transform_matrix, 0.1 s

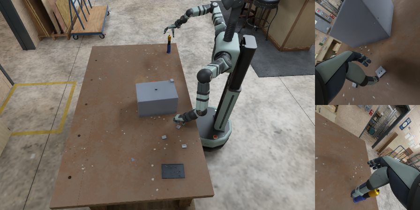R 542 -359 280, 17 15 -97, 96 -27 13, 81, tips 13 -10 103, 18 89 104, 3 89 105, -11 90 102. L 310 514 62, 0 0 -100, -94 34 0, 42, tips 13 -12 104, 20 -67 105, 5 -66 105, -9 -34 55. Base. Camera 292 1410 1251, 13 -65 -75, -98 -20 0
right matrix: 0.240 0.956 0.172 0.542 0.951 -0.266 0.155 -0.359 0.193 0.126 -0.973 0.280; gripper: 0.081; thumb: 0.013 -0.010 0.103; index: 0.018 0.089 0.104; middle: 0.003 0.089 0.105; ring: -0.011 0.090 0.102
left matrix: -0.341 -0.940 -0.004 0.310 -0.940 0.341 -0.001 0.514 0.003 0.003 -1.000 0.062; gripper: 0.042; thumb: 0.013 -0.012 0.104; index: 0.020 -0.067 0.105; middle: 0.005 -0.066 0.105; ring: -0.009 -0.034 0.055
base: 0.000 0.000 0.000

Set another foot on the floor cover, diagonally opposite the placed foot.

right matrix: 0.240 0.956 0.172 0.543 0.951 -0.266 0.154 -0.359 0.193 0.126 -0.973 0.280
left matrix: -0.341 -0.940 -0.004 0.312 -0.940 0.341 -0.002 0.513 0.003 0.003 -1.000 0.053
